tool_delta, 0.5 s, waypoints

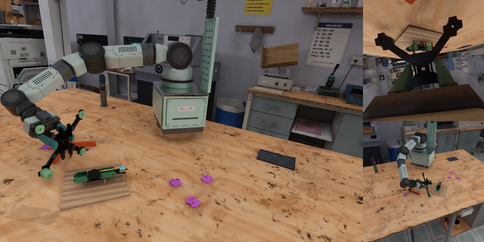R -374 348 631, 83 43 -35, 39 0 92, 53. Camera 1220, 3 37 93, 100 -7 0

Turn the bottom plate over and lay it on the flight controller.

R363506520472559480490
